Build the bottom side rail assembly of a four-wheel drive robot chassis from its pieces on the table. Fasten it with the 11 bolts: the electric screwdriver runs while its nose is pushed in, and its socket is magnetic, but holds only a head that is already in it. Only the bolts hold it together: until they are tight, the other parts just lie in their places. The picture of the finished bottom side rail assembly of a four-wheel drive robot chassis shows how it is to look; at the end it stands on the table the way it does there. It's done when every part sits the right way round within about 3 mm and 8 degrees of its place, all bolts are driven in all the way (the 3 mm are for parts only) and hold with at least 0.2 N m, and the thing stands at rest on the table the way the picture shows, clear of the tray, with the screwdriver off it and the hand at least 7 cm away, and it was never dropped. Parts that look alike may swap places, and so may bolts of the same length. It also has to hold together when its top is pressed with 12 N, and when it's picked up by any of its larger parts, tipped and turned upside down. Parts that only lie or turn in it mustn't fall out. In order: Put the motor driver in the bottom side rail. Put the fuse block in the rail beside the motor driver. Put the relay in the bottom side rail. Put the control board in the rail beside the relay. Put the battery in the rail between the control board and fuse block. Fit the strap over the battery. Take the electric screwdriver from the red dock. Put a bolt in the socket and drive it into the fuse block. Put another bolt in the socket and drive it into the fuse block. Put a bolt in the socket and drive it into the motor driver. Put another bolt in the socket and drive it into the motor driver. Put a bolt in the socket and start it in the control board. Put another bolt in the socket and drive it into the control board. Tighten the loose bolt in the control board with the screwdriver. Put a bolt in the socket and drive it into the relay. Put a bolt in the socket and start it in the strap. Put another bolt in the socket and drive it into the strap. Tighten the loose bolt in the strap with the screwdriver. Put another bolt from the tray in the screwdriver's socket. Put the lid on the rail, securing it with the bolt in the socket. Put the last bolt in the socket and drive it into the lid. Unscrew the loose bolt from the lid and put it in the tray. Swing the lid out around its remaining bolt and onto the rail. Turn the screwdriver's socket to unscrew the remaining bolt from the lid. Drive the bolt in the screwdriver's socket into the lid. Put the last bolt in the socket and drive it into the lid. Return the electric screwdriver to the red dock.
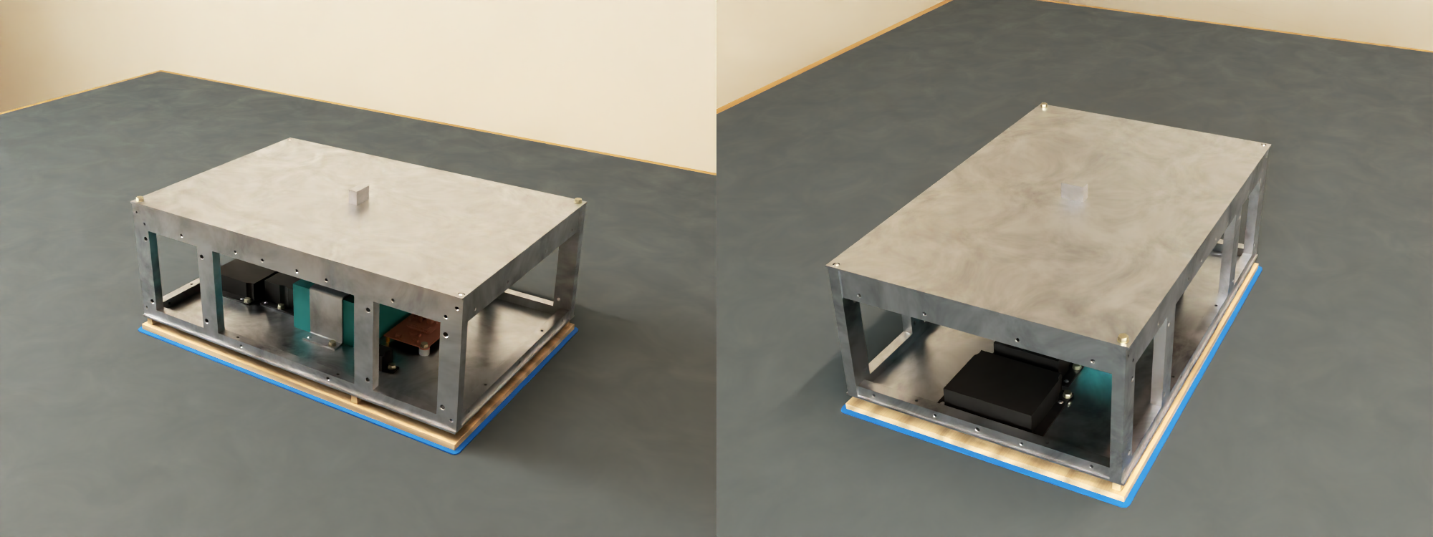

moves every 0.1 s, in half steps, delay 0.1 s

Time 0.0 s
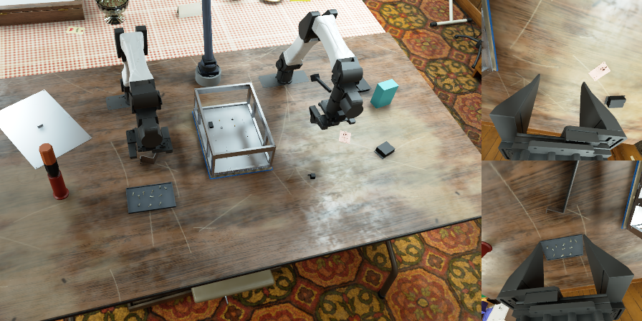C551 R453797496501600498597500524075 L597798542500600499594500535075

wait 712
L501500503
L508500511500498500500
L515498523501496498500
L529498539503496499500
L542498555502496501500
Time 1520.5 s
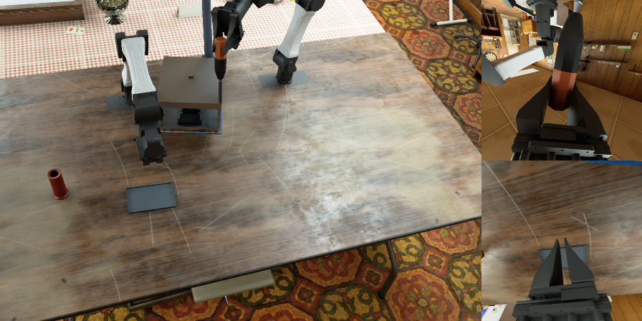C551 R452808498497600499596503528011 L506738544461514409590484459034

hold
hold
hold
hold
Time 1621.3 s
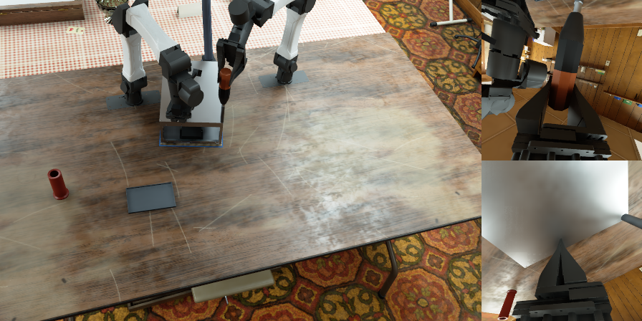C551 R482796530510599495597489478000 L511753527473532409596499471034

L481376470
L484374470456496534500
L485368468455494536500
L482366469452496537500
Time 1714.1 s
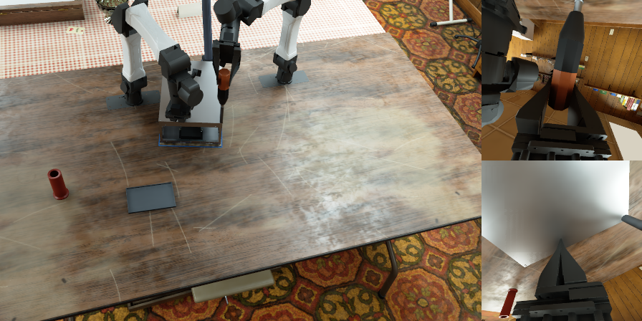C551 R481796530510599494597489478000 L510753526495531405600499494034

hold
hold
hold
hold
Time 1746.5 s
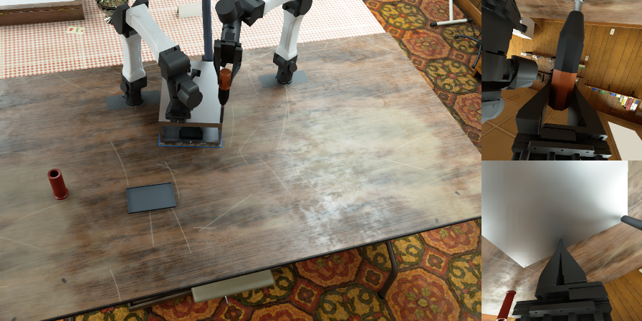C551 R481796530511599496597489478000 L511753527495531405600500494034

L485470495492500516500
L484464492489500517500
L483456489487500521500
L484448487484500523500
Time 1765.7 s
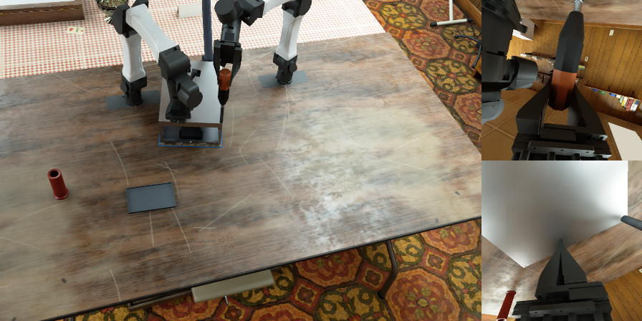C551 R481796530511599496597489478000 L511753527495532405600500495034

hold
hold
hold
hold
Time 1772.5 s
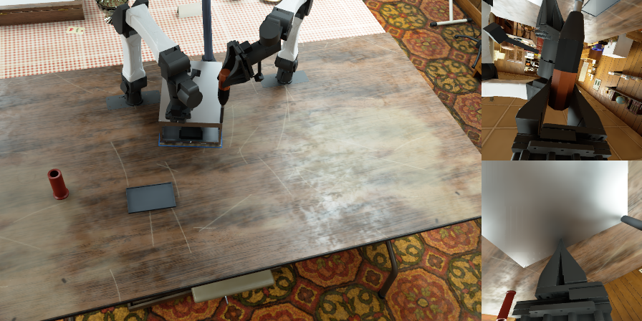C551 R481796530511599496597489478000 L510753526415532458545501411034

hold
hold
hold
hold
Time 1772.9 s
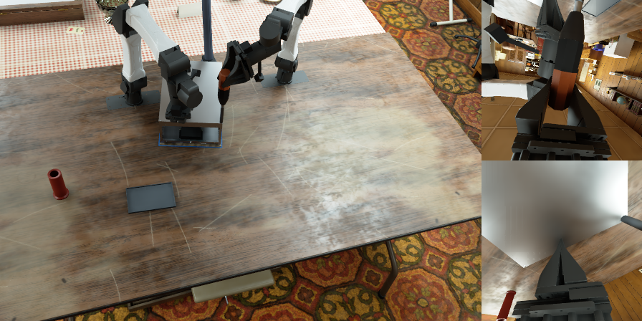C551 R481796530511599496597489478000 L510753526415532458544501410034

hold
hold
hold
hold
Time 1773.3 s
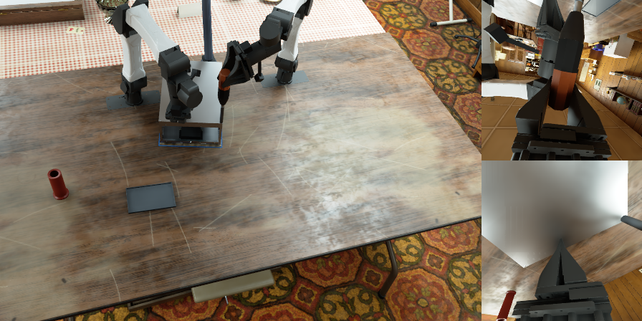C551 R481796530511599496597489478000 L510753526415532458544501410034

hold
hold
hold
hold
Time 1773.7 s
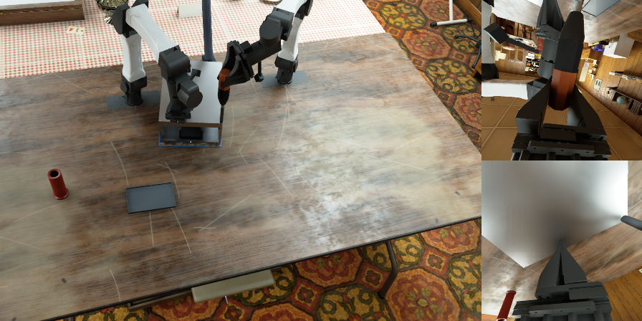C551 R481796530511599496597489478000 L510753526415532458544501410034

hold
hold
hold
hold
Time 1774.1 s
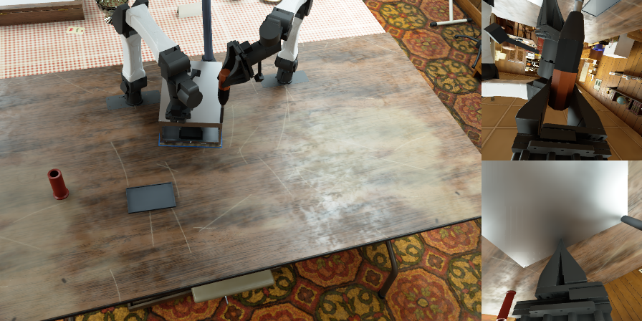C551 R481796530511599496597489478000 L510753526415532458544501410034

hold
hold
hold
hold
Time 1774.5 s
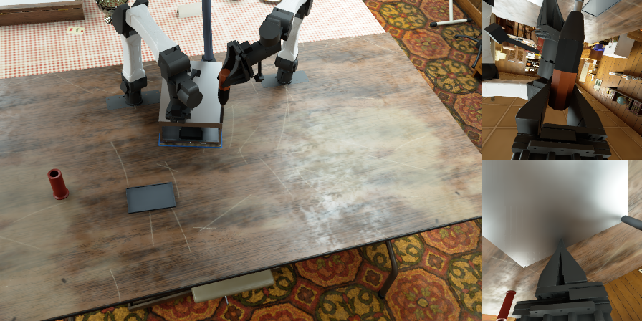C551 R481796530511599496597489478000 L510753526415532458544501410034

hold
hold
hold
hold
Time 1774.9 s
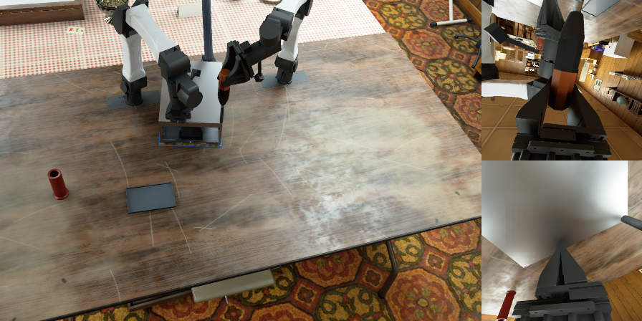C551 R481796530511599496597489478000 L510753526415532458544501410034

hold
hold
hold
hold
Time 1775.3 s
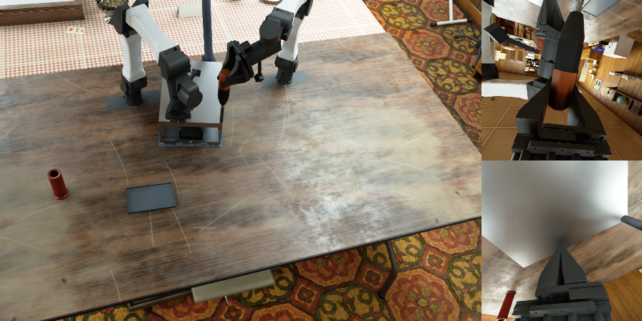C551 R481796530511599496597489478000 L510753526415532458544501410034

hold
hold
hold
hold
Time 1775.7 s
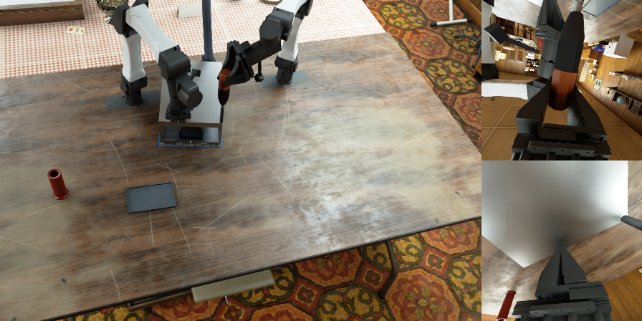C551 R481796530511599496597489478000 L510753526415532458544501410034

hold
hold
hold
hold
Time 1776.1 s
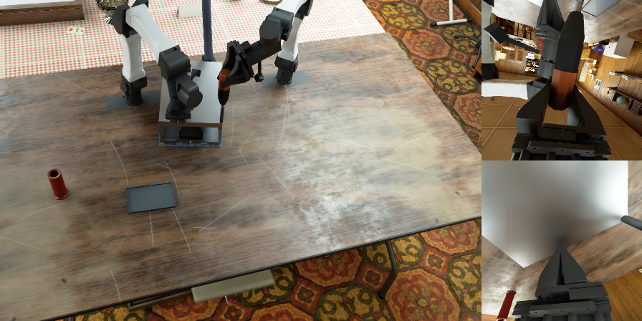C551 R481796530511599496597489478000 L510753526415532458544501410034

hold
hold
hold
hold
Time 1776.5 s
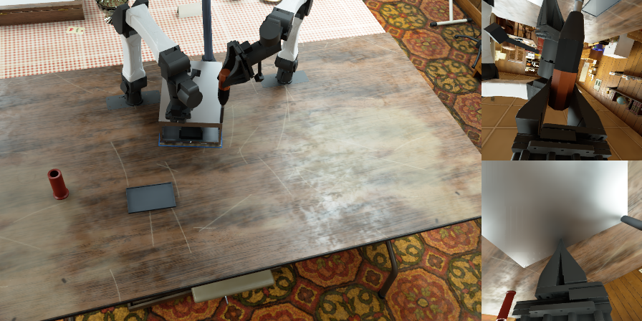C551 R481796530511599496597489478000 L510753526415532458544501410034

hold
hold
hold
hold
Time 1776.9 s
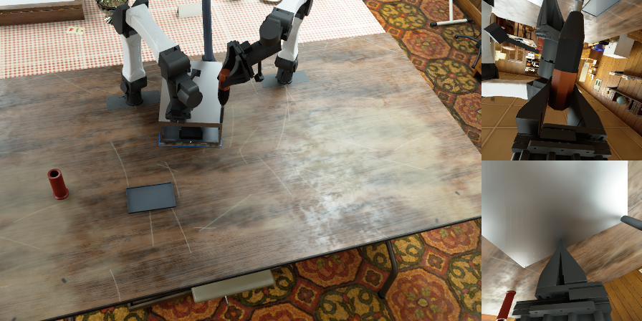C551 R481796530511599496597489478000 L510753526415532458544501410034

hold
hold
hold
hold
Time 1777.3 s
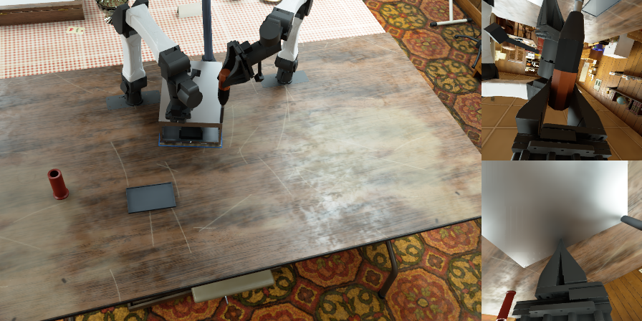C551 R481796530511599496597489478000 L510753526415532458544501410034

hold
hold
hold
hold
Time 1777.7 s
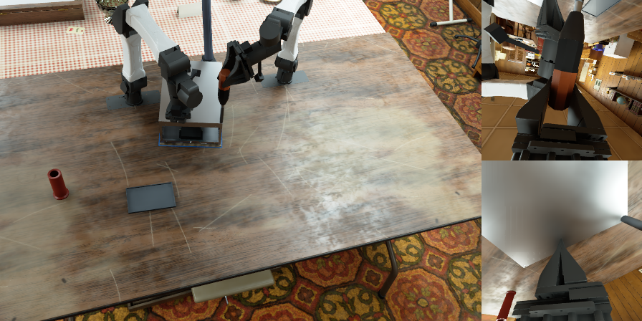C551 R481796530511599496597489478000 L510753526415532458544501410034

hold
hold
hold
L490468506503502513500
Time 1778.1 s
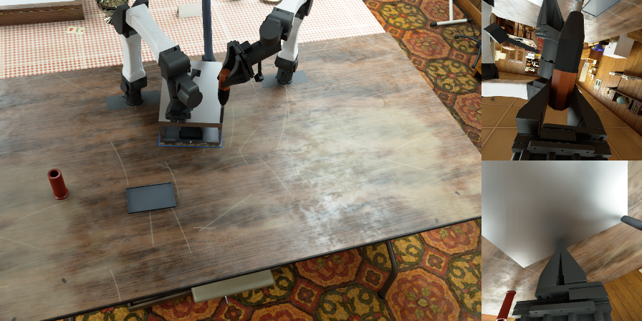C551 R481796530511599496597489478000 L510753526415532458545501410034

L492472507
L492476507504502511500
L493480510
L493484510503504508500
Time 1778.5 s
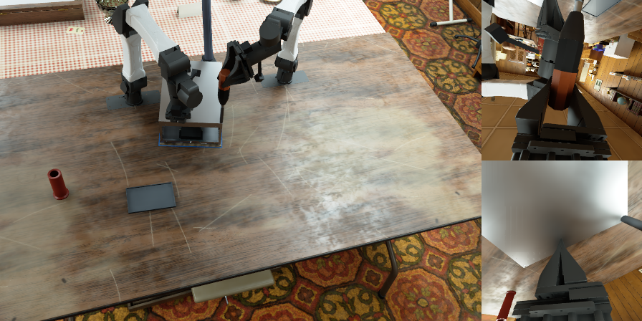C551 R481796530511599496597489478000 L510753526415532458544501410034

L493488510504504506500
L494490508
L495490509
hold
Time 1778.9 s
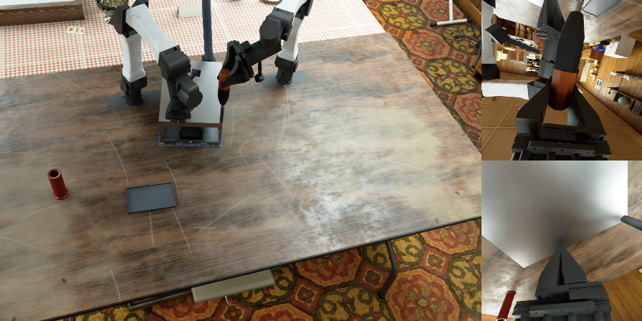C551 R481796530511599496597489478000 L510753526414532459543500410034

hold
hold
hold
hold
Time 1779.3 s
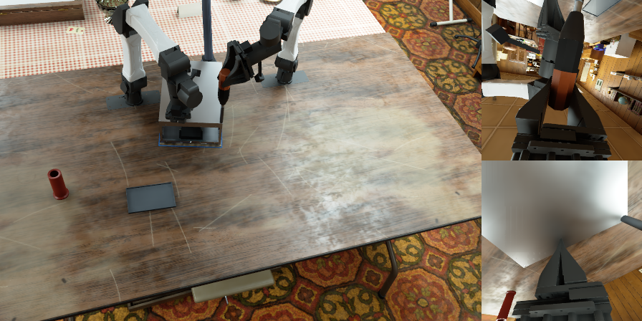C551 R481796530511599496597489478000 L510753526414532459543500410034

hold
hold
hold
hold
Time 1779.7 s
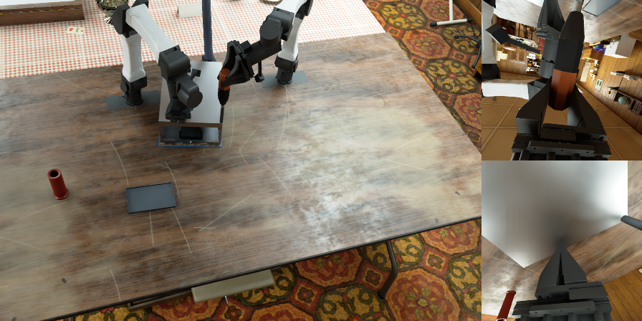C551 R481796530511599496597489478000 L510753526414532459543500410034

hold
hold
hold
hold
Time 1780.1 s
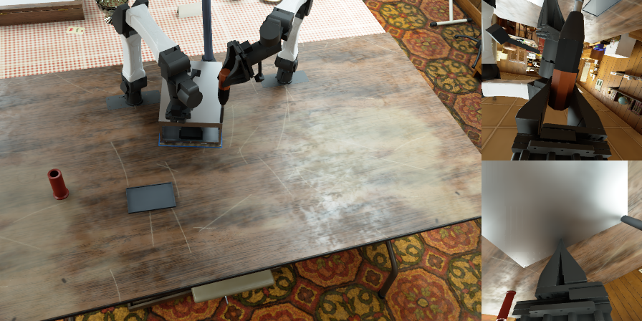C551 R481796530511599496597489478000 L510753526414532459543500410034

hold
hold
hold
hold
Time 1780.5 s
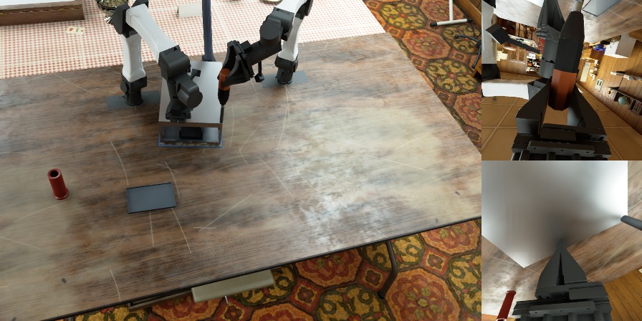C551 R481796530511599496597489478000 L510753526414532459543500410034

hold
hold
hold
hold
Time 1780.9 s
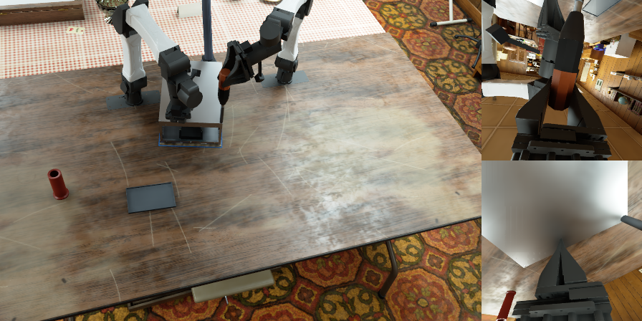C551 R481796530511599496597489478000 L510753526414532459543500410034

hold
hold
hold
hold
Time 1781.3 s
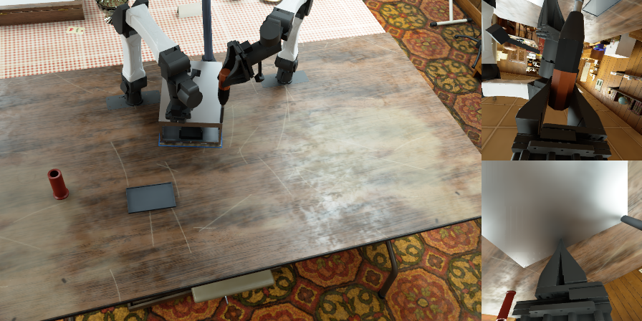C551 R481796530511599496597489478000 L510753526414532459543500410034

hold
hold
L495490509504502504500
hold
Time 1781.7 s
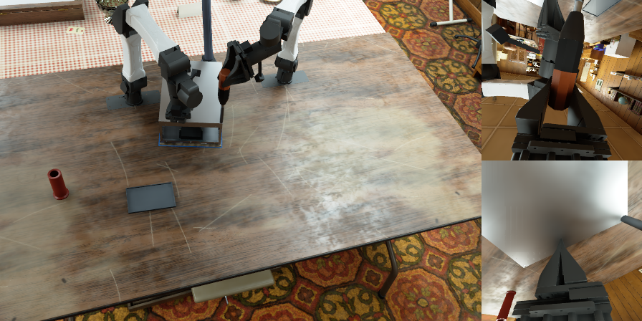C551 R481796530511599496597489478000 L510753526414532459543500410034

hold
hold
hold
hold
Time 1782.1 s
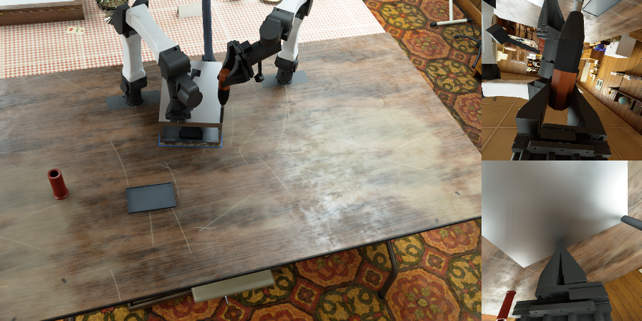C551 R481796530511599496597489478000 L509753526414532459543500410034

hold
hold
hold
hold
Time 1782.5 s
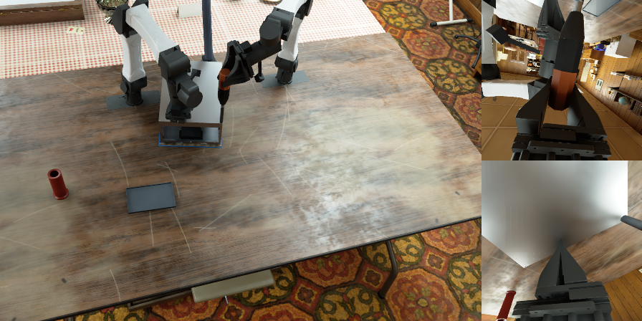C551 R481796530511599496597489478000 L509753526414532459543500410034

hold
hold
hold
hold
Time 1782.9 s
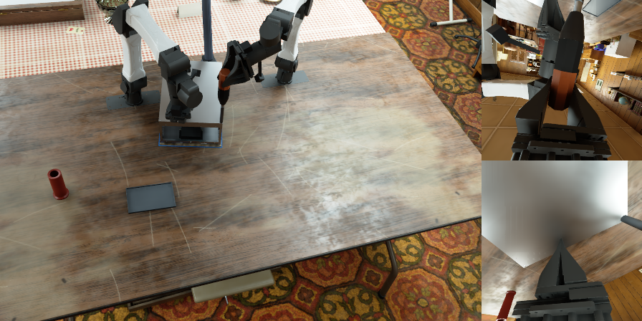C551 R481796530511599496597489478000 L509753526414532459543500410034

hold
hold
hold
hold
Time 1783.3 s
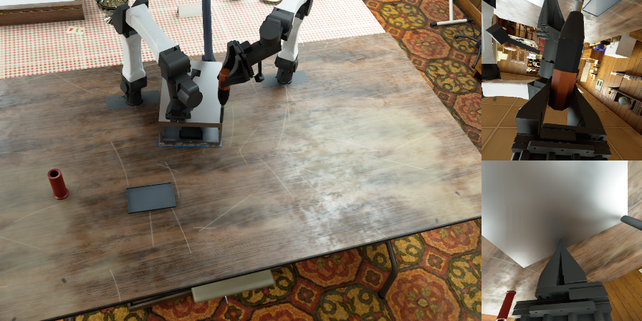C551 R481796530511599496597489478000 L509753526414532459543500410034

hold
hold
hold
hold
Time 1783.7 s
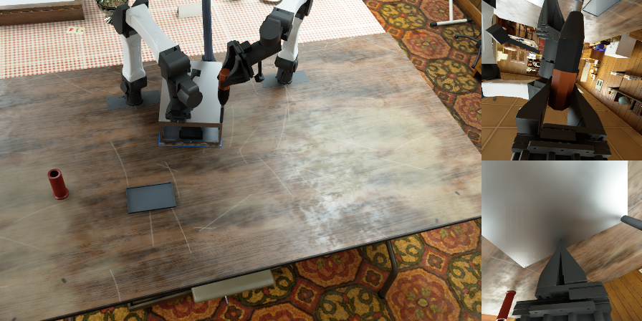C551 R481796530511599496597489478000 L509753526414532459543500410034

hold
hold
hold
hold
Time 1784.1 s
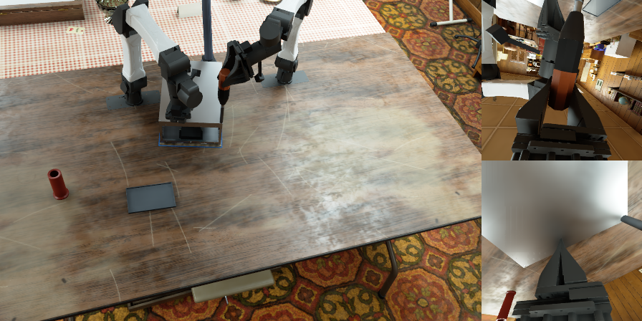C551 R481796530511599496597489478000 L509753526414532459543500410034

hold
hold
R489512495495500509500
R492508498496500507500
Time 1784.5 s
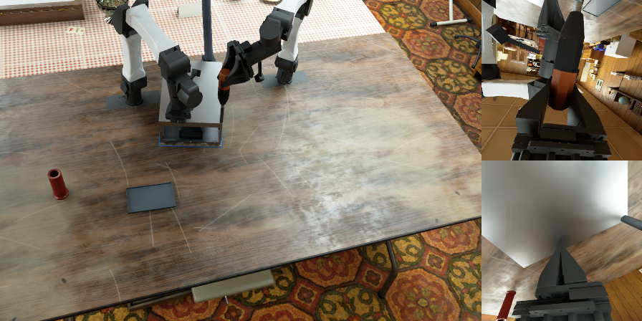C551 R481796530511599496597489478000 L509753526414532459543500410034

R496504500497500505500
R499502502498500504500
R501500503502502501500
R503498504503502499500
